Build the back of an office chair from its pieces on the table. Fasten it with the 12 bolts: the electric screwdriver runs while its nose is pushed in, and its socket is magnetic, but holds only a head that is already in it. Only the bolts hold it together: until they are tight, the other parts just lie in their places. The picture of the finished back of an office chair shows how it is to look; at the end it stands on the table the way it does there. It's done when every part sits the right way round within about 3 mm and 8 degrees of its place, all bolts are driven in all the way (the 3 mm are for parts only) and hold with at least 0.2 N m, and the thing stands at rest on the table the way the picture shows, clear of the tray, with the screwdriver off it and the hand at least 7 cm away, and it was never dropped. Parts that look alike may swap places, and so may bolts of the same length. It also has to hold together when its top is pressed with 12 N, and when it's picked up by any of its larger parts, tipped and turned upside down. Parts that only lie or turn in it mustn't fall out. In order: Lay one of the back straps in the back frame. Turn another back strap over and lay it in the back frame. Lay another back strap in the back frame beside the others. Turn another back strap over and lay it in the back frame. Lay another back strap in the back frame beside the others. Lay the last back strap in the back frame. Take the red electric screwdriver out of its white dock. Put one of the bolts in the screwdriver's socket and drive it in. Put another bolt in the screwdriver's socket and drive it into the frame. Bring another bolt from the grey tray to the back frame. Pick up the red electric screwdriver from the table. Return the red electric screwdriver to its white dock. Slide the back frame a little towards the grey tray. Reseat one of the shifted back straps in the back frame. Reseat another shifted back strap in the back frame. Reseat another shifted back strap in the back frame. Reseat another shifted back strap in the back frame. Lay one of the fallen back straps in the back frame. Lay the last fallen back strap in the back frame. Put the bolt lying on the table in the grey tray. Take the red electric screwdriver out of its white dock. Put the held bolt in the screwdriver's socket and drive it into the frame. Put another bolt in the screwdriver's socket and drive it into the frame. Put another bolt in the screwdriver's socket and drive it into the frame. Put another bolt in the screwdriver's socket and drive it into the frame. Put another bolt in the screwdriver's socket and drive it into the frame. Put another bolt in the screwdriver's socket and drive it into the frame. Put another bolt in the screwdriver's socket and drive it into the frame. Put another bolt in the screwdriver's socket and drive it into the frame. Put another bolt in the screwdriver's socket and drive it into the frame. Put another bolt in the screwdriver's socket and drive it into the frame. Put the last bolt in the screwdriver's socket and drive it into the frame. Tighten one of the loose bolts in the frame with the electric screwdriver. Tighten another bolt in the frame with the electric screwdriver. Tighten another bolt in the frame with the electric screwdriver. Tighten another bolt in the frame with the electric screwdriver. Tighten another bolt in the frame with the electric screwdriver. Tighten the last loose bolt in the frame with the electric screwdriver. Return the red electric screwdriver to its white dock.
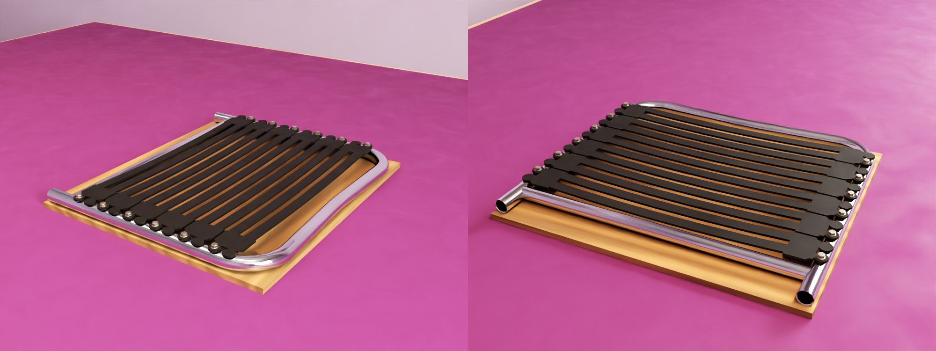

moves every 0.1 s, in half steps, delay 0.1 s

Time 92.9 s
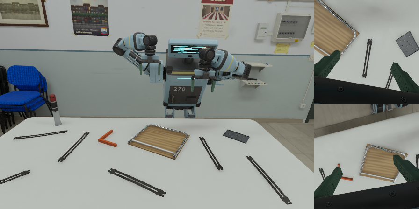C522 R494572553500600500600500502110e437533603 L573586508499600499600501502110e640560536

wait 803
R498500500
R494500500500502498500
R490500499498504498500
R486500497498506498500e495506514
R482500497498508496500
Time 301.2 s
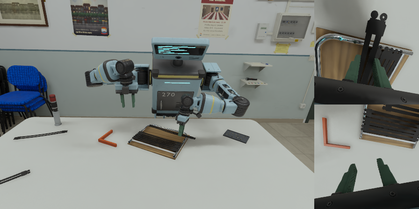C522 R467599478504600500600496498044e409573522 L543649487489599488459484410026e625603493

R496500500500498502500
R500502500 L500502502500500500500
hold
hold
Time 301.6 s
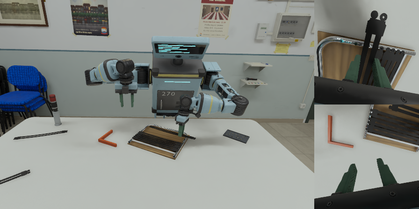C522 R466599478501600501600499502044e409572522 L543650488492599488456486411027e624601493

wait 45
L498500500
L494502502
L491506507
L481512512
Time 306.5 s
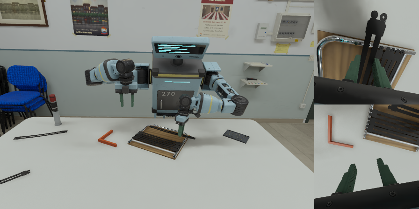C522 R466599478501600501600499502044e409572522 L543650488492599488456486411027e624601493

L471518514502500500500
L463522517502500498500
L459524519
L461524519
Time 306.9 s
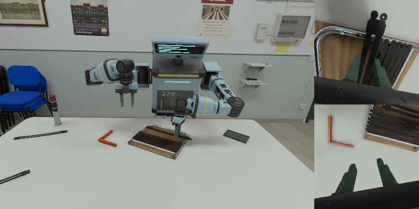C522 R466599478501600501600499502044e409572522 L537654491493599489456487411027e617604493

L467524519
L475520514
L483516509502500500500
L490512505
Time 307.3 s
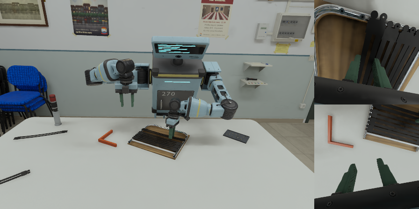C522 R466599478501600501600499502044e409572522 L529659495493599489456487411027e609608493

hold
L500502500
hold
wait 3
L500502500500500500515
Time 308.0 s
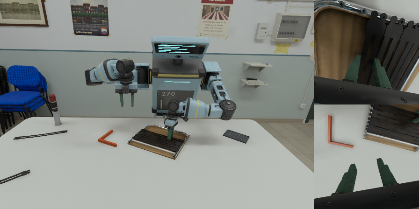C522 R466599478501600501600499502044e409572522 L528660495494599490456488411027e608609493

L500502500500500500506
hold
hold
hold
hold
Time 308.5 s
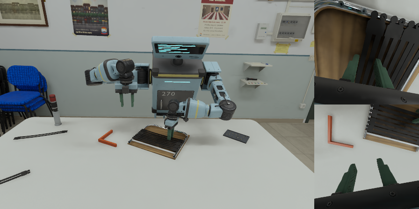C522 R466599478501600501600499502044e409572522 L528661495494599490456488411033e608609493

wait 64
L500498500
L500494500
L500488500
L500478498
L500470498
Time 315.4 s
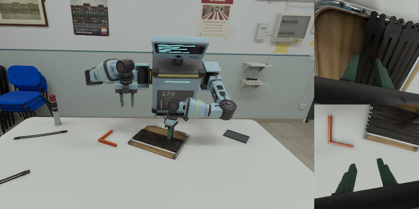C522 R466599478501600501600499502044e409572522 L528659495494599489456488411032e608608493

L500468498
L500470498e499478492
L500474500
L500480502
